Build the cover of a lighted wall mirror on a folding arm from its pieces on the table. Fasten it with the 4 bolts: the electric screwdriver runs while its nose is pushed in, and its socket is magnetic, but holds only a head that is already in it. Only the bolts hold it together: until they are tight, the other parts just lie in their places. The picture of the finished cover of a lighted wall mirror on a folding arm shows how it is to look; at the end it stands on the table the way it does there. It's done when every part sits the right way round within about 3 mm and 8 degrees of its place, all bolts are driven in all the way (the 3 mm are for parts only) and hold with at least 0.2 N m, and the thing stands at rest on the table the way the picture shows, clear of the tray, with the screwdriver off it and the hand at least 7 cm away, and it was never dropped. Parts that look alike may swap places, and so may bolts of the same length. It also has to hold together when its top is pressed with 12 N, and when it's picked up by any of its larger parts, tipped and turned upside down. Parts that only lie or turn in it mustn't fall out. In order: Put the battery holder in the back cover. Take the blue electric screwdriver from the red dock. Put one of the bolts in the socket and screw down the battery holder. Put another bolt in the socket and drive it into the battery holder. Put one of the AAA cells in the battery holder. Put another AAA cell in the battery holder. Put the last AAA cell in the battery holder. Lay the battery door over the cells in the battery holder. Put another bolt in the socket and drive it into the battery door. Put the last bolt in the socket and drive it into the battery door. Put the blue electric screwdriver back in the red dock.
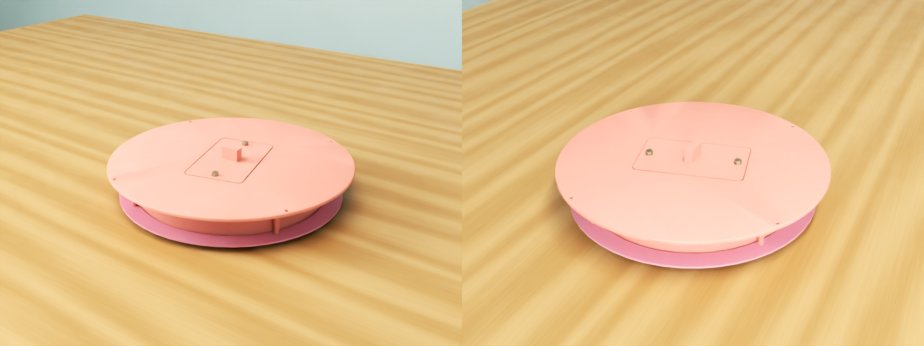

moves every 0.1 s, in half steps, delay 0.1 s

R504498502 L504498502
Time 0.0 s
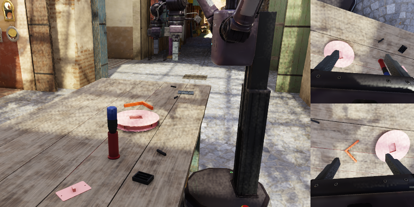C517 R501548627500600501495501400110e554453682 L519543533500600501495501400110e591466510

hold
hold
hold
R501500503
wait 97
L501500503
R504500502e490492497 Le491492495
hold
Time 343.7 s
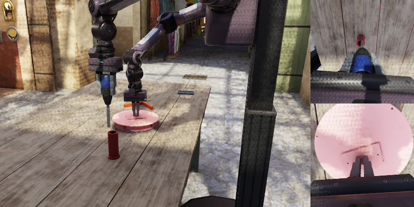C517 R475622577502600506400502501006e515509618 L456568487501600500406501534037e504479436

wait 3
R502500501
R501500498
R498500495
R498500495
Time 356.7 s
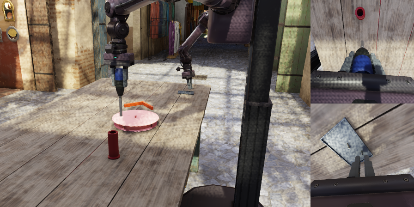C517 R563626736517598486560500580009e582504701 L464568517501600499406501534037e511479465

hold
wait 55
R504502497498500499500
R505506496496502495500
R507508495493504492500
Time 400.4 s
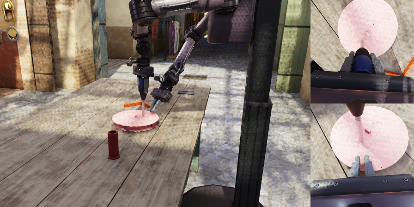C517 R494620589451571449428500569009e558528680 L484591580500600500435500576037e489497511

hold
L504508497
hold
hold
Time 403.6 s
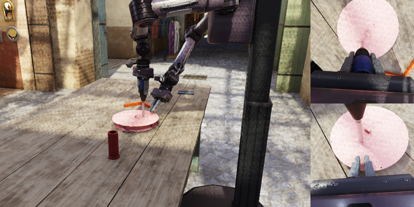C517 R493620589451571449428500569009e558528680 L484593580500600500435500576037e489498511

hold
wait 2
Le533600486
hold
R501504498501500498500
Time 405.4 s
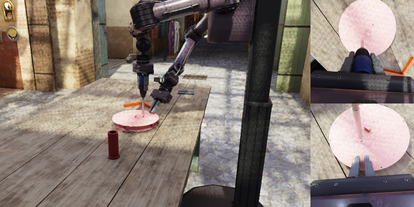C517 R493622590451571449428500569009e558528679 L484586579500600500435500576037e490500508

R503486499 L500476496e493472501
R504478502505500496500 L502474476e495460484
R508476506510500490500 L499468454e501446464
R510480510517500484500 L498470440e507442454
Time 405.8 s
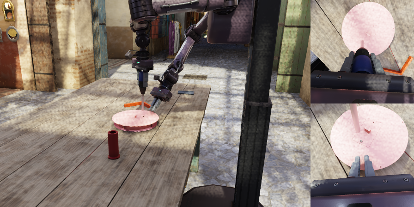C517 R494618591455575452428501569009e557525681 L483581574500600500435500576037e489492504

R515486510523500478500e471482496 L496476435e509444453
R516490513526500477500 L498482444e509454462
R515488515526500477500 L498482461e509464475
R516486517524500476500e458488477 L499488481
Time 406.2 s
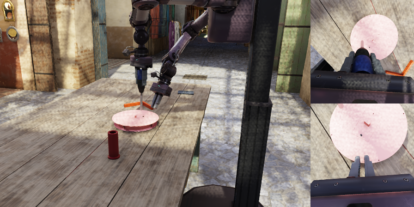C517 R497615593468589466428500569009e551519679 L482576563500600500435500576037e491481495

R517490518524500476500 Le500494500
R517490516522498480500e460504477
R509488509516500486500 Le499492506
R511498506509500491500e479508489 L505498498
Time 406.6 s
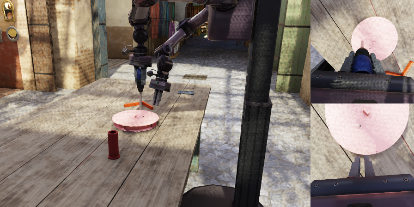C517 R500614597482596480428501569009e544518674 L482577562500600500435500576037e492481494

Le499494506
Re493510501
Le499496506
R504500502
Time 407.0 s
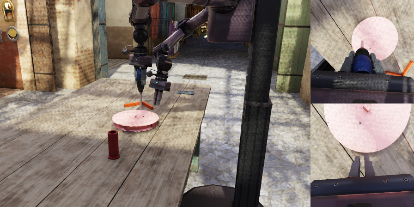C517 R500614597483597482428501569009e543519674 L482577562500600500435500576037e492481494

hold
hold
hold
hold
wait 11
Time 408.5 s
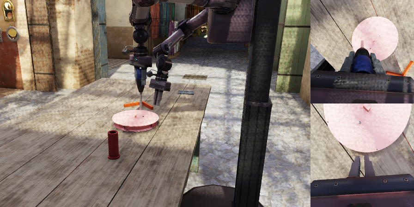C517 R500613597483597481428501569009e543519674 L482576562500600500435500576037e492481494

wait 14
R503498506500506500500
R506500514500512500500
R510500528501524498500
R516500542501538498500
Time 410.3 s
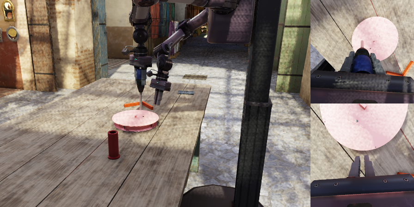C517 R501613600482597483435501576009e545519676 L482577562500600500436500576037e492481494

R520502556501550498500
R523504567502558496500
R525504572502562496500
R524506574502564496500
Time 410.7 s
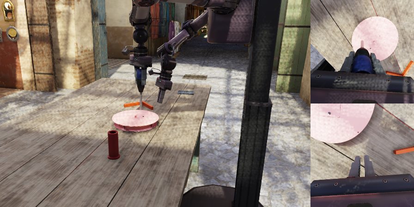C517 R506614614479598493472501596009e554520683 L482576562500600500436500576037e492481494

R524508574502564496500
R526506570502564496500
R528506571500564496500
R527504573499564497500
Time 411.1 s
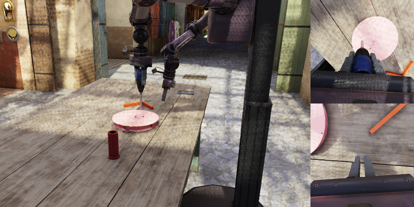C517 R511616630482598503521501598009e563520688 L482576562500600500435500576037e492481494

R529504572499564497500
R529506570499564497500
R528506571497564496500
R528506571497564496500
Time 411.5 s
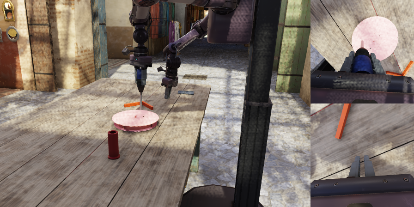C517 R517617646487599510565501576009e572519692 L482576562500600500435500576037e492481494

R528506571497564496500
R528504571497564496500
R526504570498562499500
R522504569498562499500
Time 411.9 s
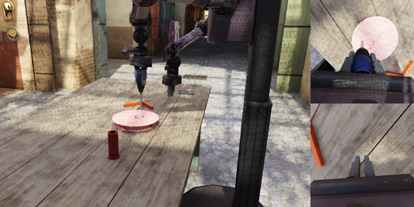C517 R523619662495599512593501536009e579516696 L482576562500600500435500576037e492481494

R525504568496564498500e521480511
R526504570496564500500
R529506570497564501500
R530506566497564501500
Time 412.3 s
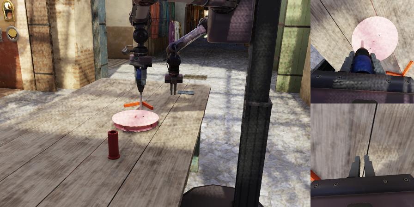C517 R529620678501599510599500488009e586511698 L482576562500600500436500576037e492480494

R526504566497564501500
R525506568496562500500
R525506568496562503500
R525504568498564504500
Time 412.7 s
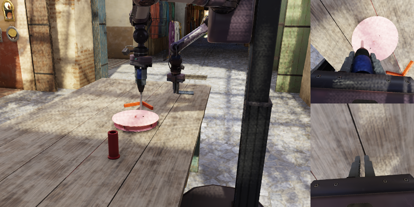C517 R535622693504600506582500443009e591508700 L482576562500600500436500576037e492480494

R526504566496564503500
R526506566496564503500
R528506567498564504500
R526502566500562504500
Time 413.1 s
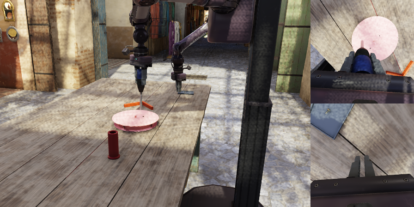C517 R541624708504600502544500410009e595506700 L482576562500600500435500576037e492480494

R524502565500562504500
R524504565500564504500
R526504566501564503500
R526506566501562503500
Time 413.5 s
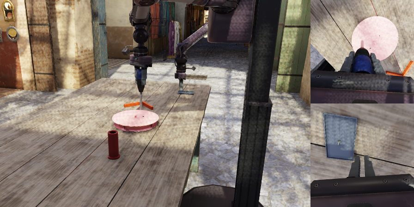C517 R547625722502600500497500400009e596506700 L482576562500600500435500576037e492480494

R523506560501556503500
R518506551501548503500
R512506536501536503500
R508502523501524503500
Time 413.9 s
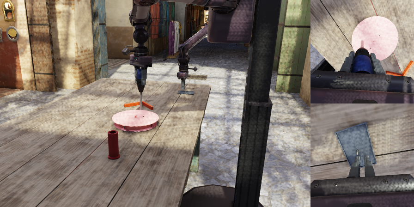C517 R550627734500600500461500408009e595509700 L482576562500600500435500576037e492480494

R506500510502512501500e491502500
R504498502
hold
hold
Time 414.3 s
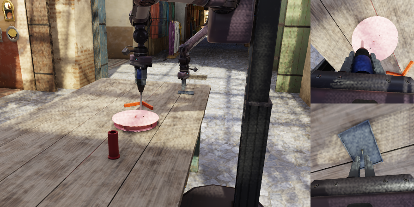C517 R551627736500600500456500410009e595508700 L482576562500600500435500576037e492480494

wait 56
R502500496
R503504495
R504508493500502500500
R504512493
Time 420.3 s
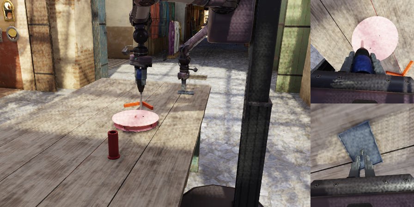C517 R551628735500600500455500410009e595509699 L482576562500600500435500576037e492480494

R503512495
R505510496
R504510497
R504508497
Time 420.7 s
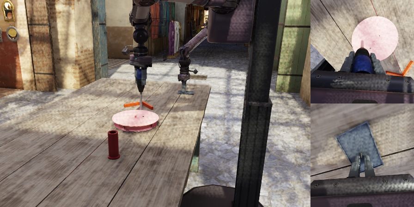C517 R551631735500600500455500411009e594511699 L482576562500600500435500576037e492480494

R504504497
R504502497
hold
R501498498500500500497
hold
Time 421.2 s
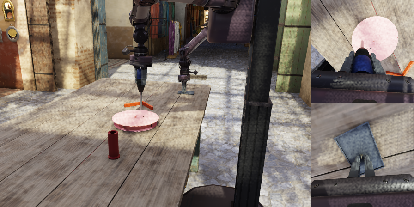C517 R552632735500600500455500411009e593512698 L482576562500600500435500576037e492480494

hold
hold
R502498496502500501497
hold
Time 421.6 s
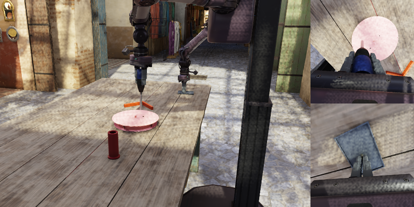C517 R551632735500600501455500411002e593512698 L482576562500600500436500576037e492480494

hold
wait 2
R501498498500500500504
hold
hold
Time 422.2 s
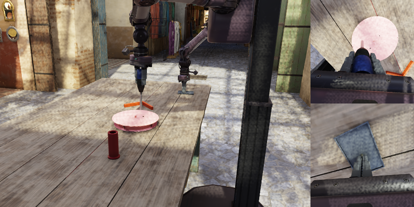C517 R551632735500600501455500411002e593512698 L482576562500600500435500576037e492480494

hold
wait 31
L504498502500498500500
R504494497 L509498509500494500500
R504488497 L515498524500488500500
